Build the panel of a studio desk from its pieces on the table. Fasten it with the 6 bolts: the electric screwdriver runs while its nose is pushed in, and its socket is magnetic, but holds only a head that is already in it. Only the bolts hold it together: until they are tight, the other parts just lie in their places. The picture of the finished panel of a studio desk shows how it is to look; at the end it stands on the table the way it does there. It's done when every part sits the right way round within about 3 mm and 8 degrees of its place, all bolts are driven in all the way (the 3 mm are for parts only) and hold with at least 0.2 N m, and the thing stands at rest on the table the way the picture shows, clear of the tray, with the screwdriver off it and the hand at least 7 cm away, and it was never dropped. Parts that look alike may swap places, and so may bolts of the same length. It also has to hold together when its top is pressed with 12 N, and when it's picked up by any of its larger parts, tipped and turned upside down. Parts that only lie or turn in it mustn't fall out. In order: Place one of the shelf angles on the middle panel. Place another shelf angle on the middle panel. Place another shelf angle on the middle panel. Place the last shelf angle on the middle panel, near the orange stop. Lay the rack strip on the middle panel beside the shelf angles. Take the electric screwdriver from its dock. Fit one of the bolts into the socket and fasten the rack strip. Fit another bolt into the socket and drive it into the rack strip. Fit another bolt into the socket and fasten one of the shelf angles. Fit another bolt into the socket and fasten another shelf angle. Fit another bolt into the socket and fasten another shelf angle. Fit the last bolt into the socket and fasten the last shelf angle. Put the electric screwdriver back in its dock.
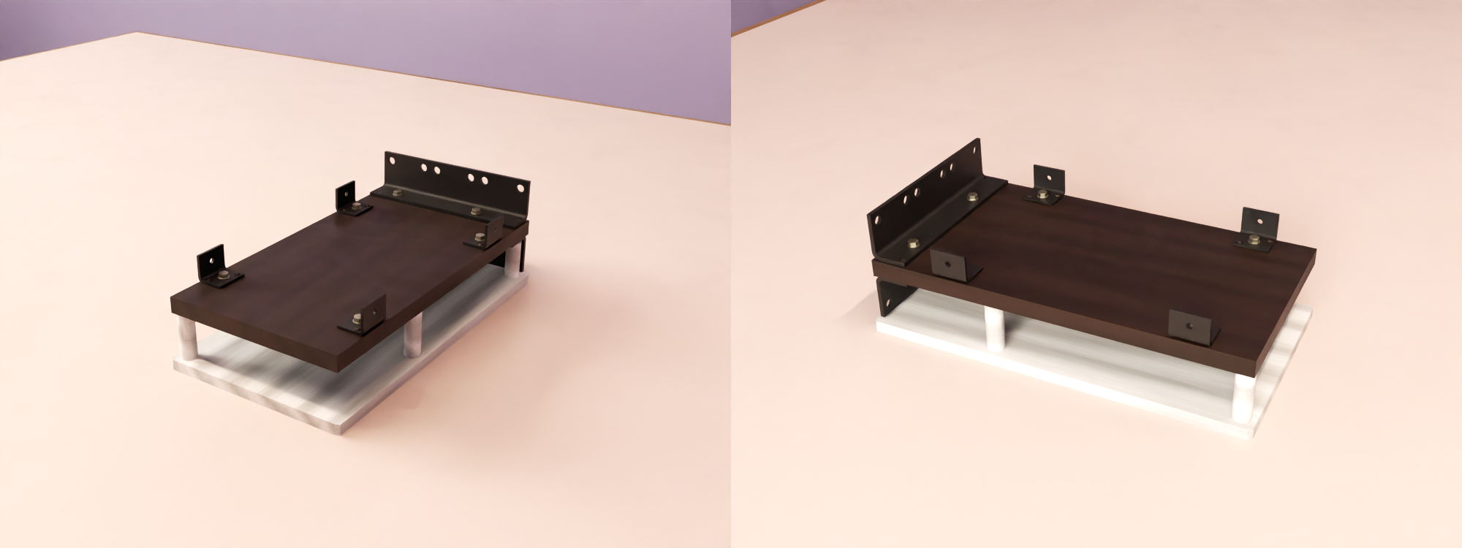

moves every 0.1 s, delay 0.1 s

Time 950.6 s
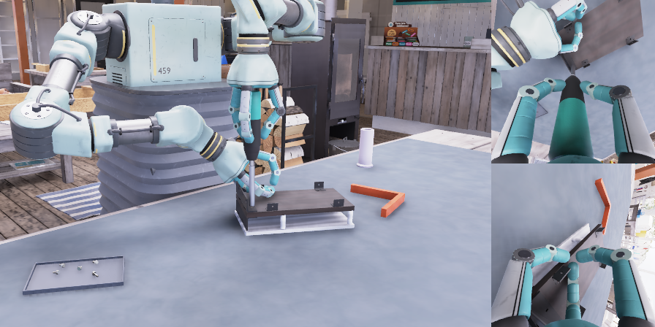C515 R516578506579560512554441440012t500486633i512507633m488507633e403540478 L504542479501600500597499523027t500520645i519490646m481489646e533489542

L500502502500501500500
hold
hold
hold
Li472514483
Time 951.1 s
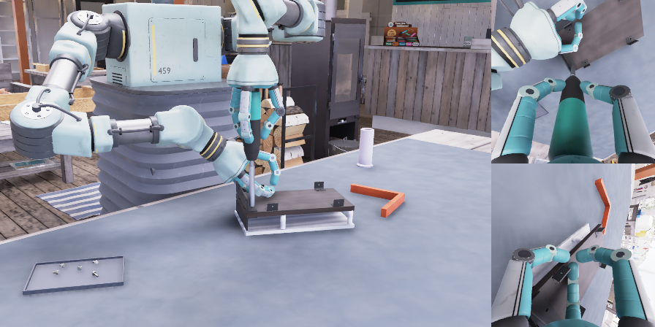C515 R516578506579560512554441440012t500486633i512507633m488507633e403540478 L503542479501600500598499522027t500520645i519490646m481489646e533489542

hold
hold
Rm491496502 L501502501500501500500i472515483
hold
hold
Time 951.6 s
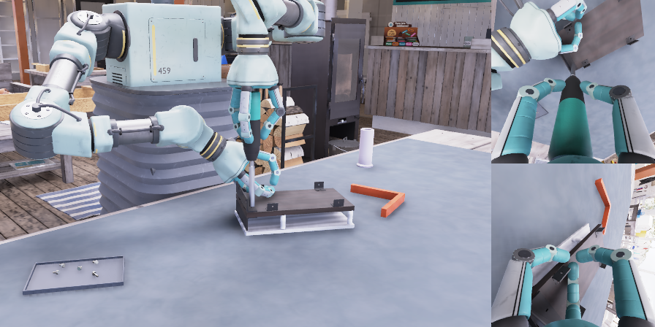C515 R516578506579560512554441440012t500486633i512507633m488507633e403540478 L503542479501600500598499522027t500520645i519489646m481489646e533489542

hold
hold
Rm492495503
L500502502500501500500
hold
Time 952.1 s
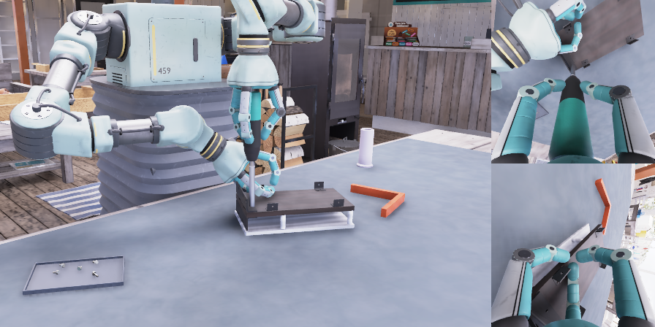C515 R516578506579560512554441440012t500486633i512507633m488507632e403540478 L504542479501600500598499521027t500520645i519489646m481489646e533489542

L501502501
hold
hold
hold
hold
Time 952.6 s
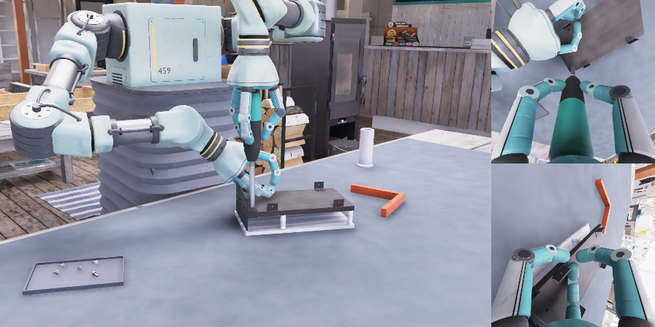C515 R516578506579560512554441440012t500486633i512507633m488507632e403540478 L504542479501600500598499520027t500520645i519489646m481489646e533489542

Rm492495503 L500502501500501500500
hold
hold
L501502502
hold
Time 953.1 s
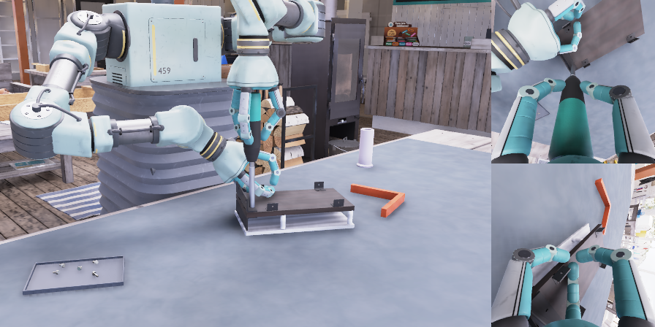C515 R516578506579560512554441440012t500486633i512507633m488507633e403540478 L504542479501600500598499519027t500520645i519489646m481489646e533489542

hold
Li474514484m527513483
L500502501500501500500t500481490i482520486m533506483
Li483522486m534505482
Li483523486
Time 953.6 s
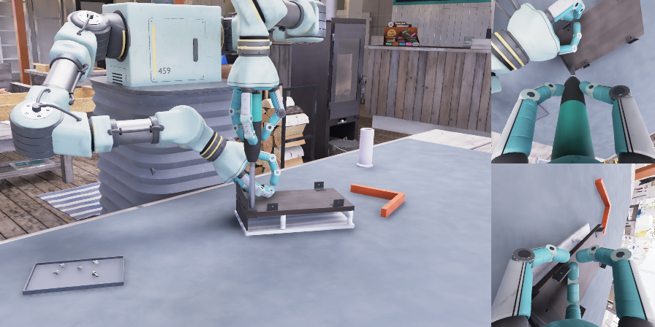C515 R516578506579560512554441440012t500486633i512507633m488507633e403540478 L504543479501600500598499519025t500519644i513485645m478495645e534489543

R500499501500500500500 L500499501500500500500i486528486m535502483
Li488530485m537500482
Li479525483m531505484
Rm494497502 Li471519482m522510486
Li464510482m514515489
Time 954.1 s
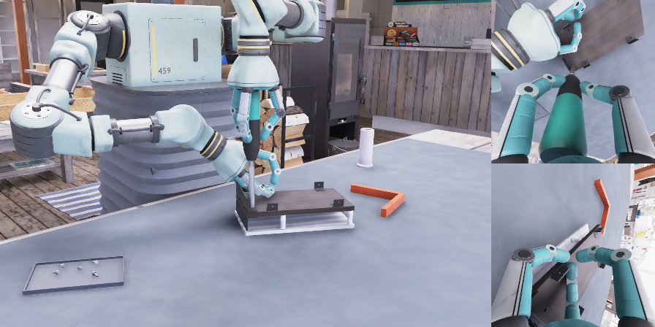C515 R516578506579560512554441440012t500486633i512507633m486505633e403539478 L504542479501600500598499520026t500519644i527495646m492486644e534489542

Rm495498502 Li462507482m511517490
Rm495499502 L501500501m511517490
Rm496499502 Lm514516488
Rm496499501 Li466514481m518515487
R500502501m496499501 Lt501484492i473515485m518511489
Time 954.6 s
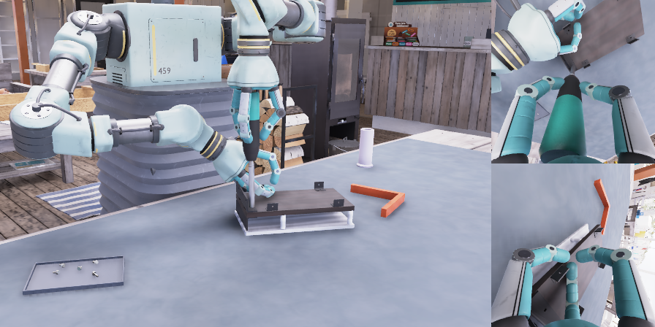C515 R516578506579560512554441440012t500486633i512507633m486505634e403539478 L504542479501600500598499519025t500519644i522489646m485489645e534489543

R499506501m497500501 L501499499t501489495i481514490m515506493
R499509501 L502498497t501492497i485512493m511503496
L501498497t501494498i488510495m508501498
Lt500496498i492506497m504500499
L501499500t500498499i497501499m502500499
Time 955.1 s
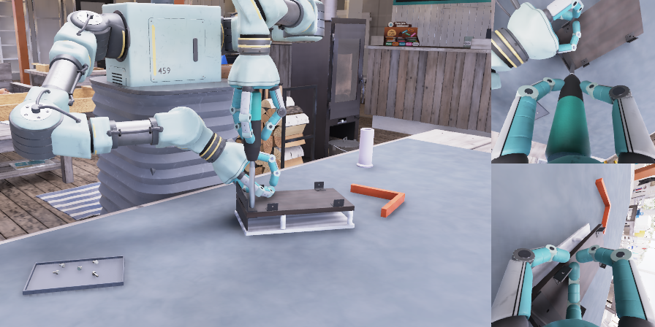C515 R515579506579560512554440440011t500486633i512507633m489508632e402540478 L504542478501600500598499519027t500521645i521489647m483490646e533488542

Lt500500499i500499500m500500499
Rm493496503 Lt500501500i501499500m499500500
Rm492496503 Lt500502500i502499500m498499500
Lt500502500
hold
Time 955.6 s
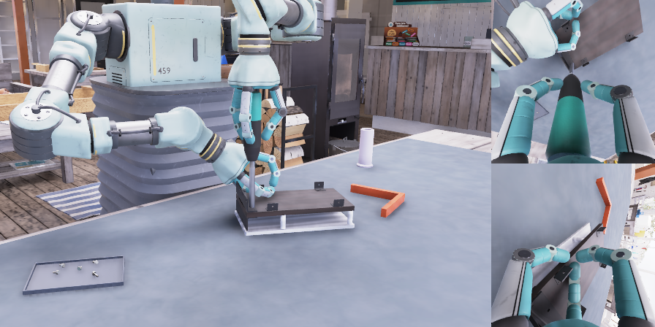C515 R515579506579560511554440440011t500486633i512507633m490508632e402540478 L504542478501600500598499519031t500522645i523487647m482490646e532488542

Rm491495503 Lm498499500
Lm497498500
Rm491495504 L500499503
Rm490495504 L500500504499500500500t500499500i499501500m499500500
L500501505m501500500
Rm490495504 L499502504
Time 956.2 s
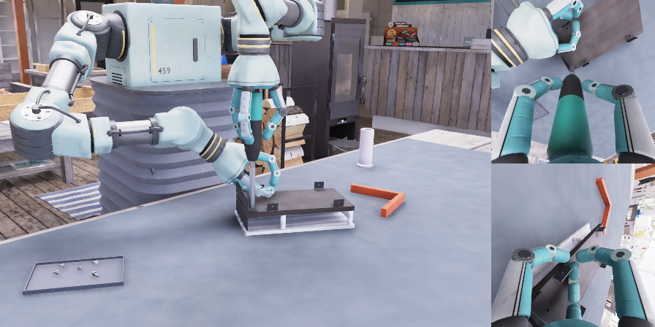C515 R516579506579560511554440440011t500486633i512507633m490508632e402540478 L504542478501600500598499519035t500524645i524487647m478488646e533489542

L499503503t500499500
Rm490495504 L500504502t500501500i501499499m499499500
Rm489494504 L501505502
L501504502
L501502502t500502501m498500500
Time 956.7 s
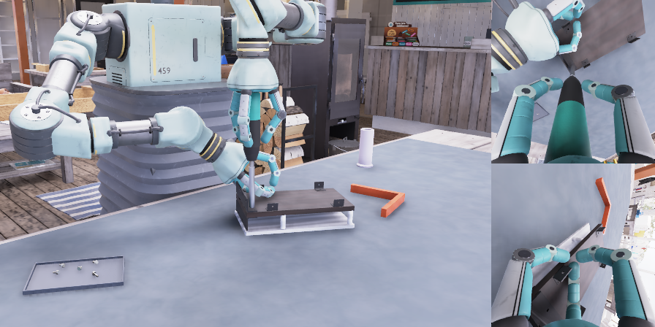C515 R516579506579560511554440440011t500486633i512507633m489507632e402540478 L504544479501600499598499519035t500524645i524487646m478487646e534490543

Lm499500500
Rm489494504 Lt500502501
Lt500497501i497502501m503502501
Rm488494504
Lt500496500i496502500m504502500
Lt500499500i495503500m505503500
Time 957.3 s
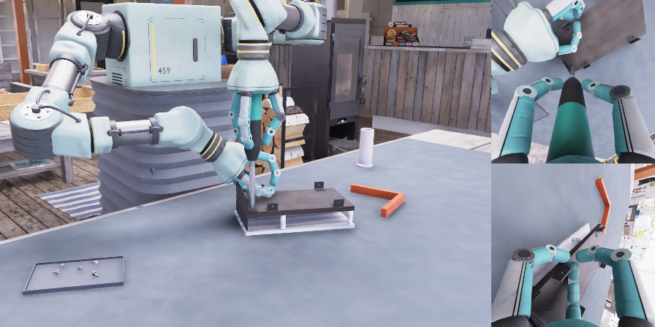C515 R516579506579560512554440441011t500486633i512507633m489507632e402540478 L504544479501600499598499519032t500523647i522487647m479488647e534490543

Lt500498499i498501499m502501499
Lt500496499i495503498m505503498
Rm488494504
hold
Rm487494504
hold
Lt500496498
hold
hold
hold
hold
hold
hold
Rm487495505
hold
hold
hold
hold
hold
Rm486494505 Lt500497499
hold
hold
hold
hold
Rm486495505
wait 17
Li496503498
hold
hold
hold
Rm485495505
hold
hold
hold
hold
hold
hold
hold
hold
hold
Rm486495505
hold
hold
hold
hold
hold
hold
Lm505503498
hold
hold
hold
hold
hold
hold
hold
hold
hold
hold
hold
hold
hold
hold
hold
hold
Lm504504498
hold
hold
hold
Lm505503498
hold
hold
hold
hold
hold
hold
hold
hold
hold
hold
hold
hold
hold
Rm486494506
hold
hold
hold
Rm486495505
hold
hold
hold
hold
hold
Rm485495505
hold
hold
hold
hold
Lm505502498
hold
hold
Rm485495504
hold
Lm505503498
hold
hold
Rm486495505
hold
hold
hold
hold
hold
hold
hold
hold
hold
hold
Rm486495506
hold
hold
Li497503499
hold
hold
hold
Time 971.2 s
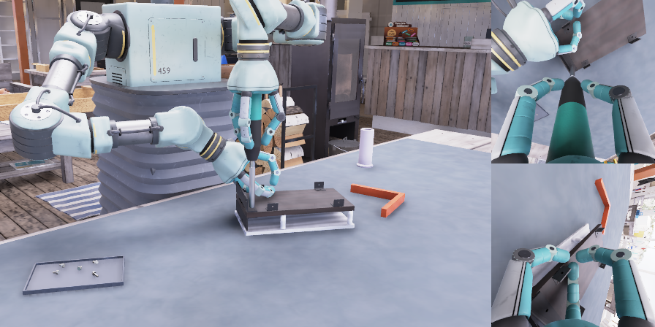C515 R516578506580559512554440441012t500486633i512507633m488507633e402540478 L504544479501600499598499519031t500523647i522488647m480489647e534490543

Li496503498
hold
hold
Rm486495505
hold
hold
hold
hold
hold
hold
hold
hold
hold
hold
Lm504503498
hold
hold
hold
hold
Rm487494505
hold
hold
hold
hold
Rm486495505
hold
hold
hold
hold
hold
hold
hold
hold
hold
hold
hold
Li496502499
hold
hold
hold
hold
hold
hold
hold
hold
hold
hold
Rm485495505
hold
hold
hold
hold
Li496503499
hold
Li496503498
hold
hold
hold
hold
hold
hold
hold
hold
hold
hold
hold
hold
hold
hold
hold
Rm486496505
hold
hold
hold
hold
hold
hold
Rm486495505
hold
hold
hold
hold
hold
hold
hold
hold
hold
hold
Lm505502498
hold
hold
hold
hold
hold
hold
hold
hold
Lm504503498
hold
hold
hold
hold
hold
hold
hold
hold
hold
Rm486495504
hold
hold
hold
hold
Rm486495505
hold
hold
hold
hold
hold
hold
hold
hold
hold
hold
hold
Rm487495506
hold
hold
hold
hold
Rm486495505
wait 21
Rm485496504
hold
hold
Lt500496499
hold
Rm486495505
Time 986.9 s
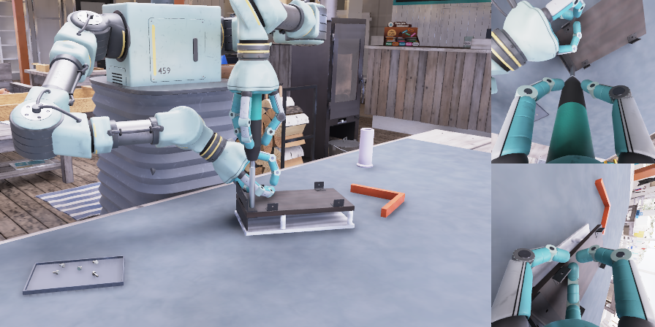C515 R516578506580560512554440441012t500486633i512507633m488507632e402540478 L504544479501600499598499519031t500523647i522488647m480489647e534490543

hold
hold
hold
Rm487495505
hold
hold
Rm487495506
hold
hold
hold
hold
hold
hold
hold
hold
hold
hold
hold
hold
hold
hold
hold
hold
Lm505502498
Rm486495505
hold
hold
hold
hold
hold
hold
hold
Lm504503498
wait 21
Li496502498
hold
Li496502499
hold
hold
Lt500496498
hold
hold
hold
hold
hold
Rm486495504
hold
hold
Lm504502499
Rm486495505
hold
hold
hold
hold
hold
Lm505502498
hold
hold
hold
hold
hold
Li496503498
hold
hold
Rm487495506
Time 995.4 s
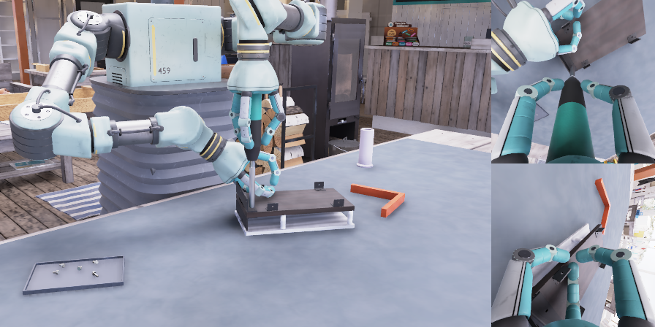C515 R516578506580560512554440441012t500486633i512507633m488507633e402540478 L504544479501600499598499519031t500523646i522488647m480489647e534490543

hold
hold
hold
Rm486495505
Lm504503498
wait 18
Rm486495504
hold
hold
hold
hold
hold
hold
Rm486495505
hold
hold
hold
hold
Li495502499
hold
hold
hold
Lm505502498
hold
Li496503498
hold
hold
hold
hold
hold
hold
Rm486495506
hold
hold
hold
hold
Rm486495505
Lt500497499
hold
hold
Lt500496499m504503498
hold
hold
hold
hold
hold
hold
hold
hold
hold
hold
Lm504502498
hold
hold
hold
hold
hold
hold
hold
hold
hold
hold
hold
hold
hold
hold
Lm504502499
hold
hold
hold
hold
hold
Rm487495504
hold
hold
hold
hold
Rm486495505
hold
hold
hold
hold
hold
hold
Li495502498
hold
hold
hold
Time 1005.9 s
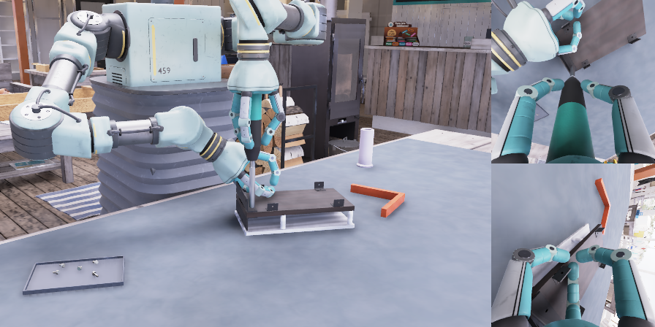C515 R516578506580560512554440441012t500486633i512507633m488507632e402540478 L504544479501600499598499519031t500522647i522488647m480489647e534490543

hold
hold
hold
hold
hold
hold
hold
Li496503498
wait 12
Rm486495506
hold
Li496502499
hold
Rm486495505
hold
hold
hold
hold
hold
hold
Lm505502498
hold
hold
hold
hold
hold
hold
Lm504503498
hold
Li496503498
hold
hold
hold
hold
hold
Lm504502499
hold
Rm486495504
hold
hold
hold
hold
hold
hold
hold
Li496502499
Rm487495505
hold
hold
hold
hold
hold
hold
hold
Lm505502498
hold
hold
hold
hold
hold
hold
Rm487494506
hold
hold
Lm504502498
hold
Rm486495505
hold
hold
hold
hold
Li496503498
hold
hold
hold
Rm486495504
hold
hold
hold
